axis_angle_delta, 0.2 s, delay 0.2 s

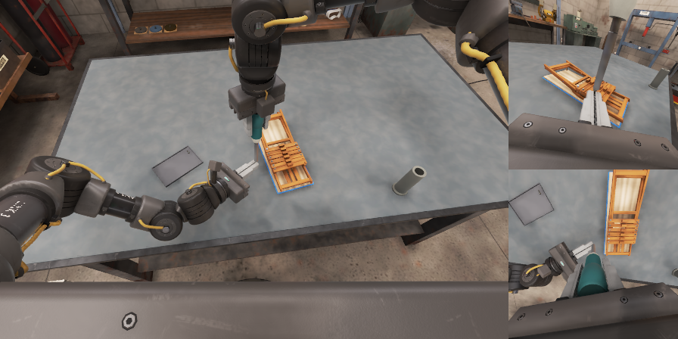R 511 -6 259, 2 0 -100, 50 -86 1, 34. L 505 2 95, 70 -69 -18, -70 -71 0, 2. Base. Head 0 58. Camera 119 0 691, 53 0 -85, 0 -100 0

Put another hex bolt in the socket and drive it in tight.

right position: 0.0 0.0 0.0; rotation: -0.11 0.75 0.66 0.1; gripper: 0.0
left position: 0.0 -0.2 0.2; rotation: -0.72 -0.68 -0.12 0.2; gripper: 0.0
base: 0.0 0.0 0.0
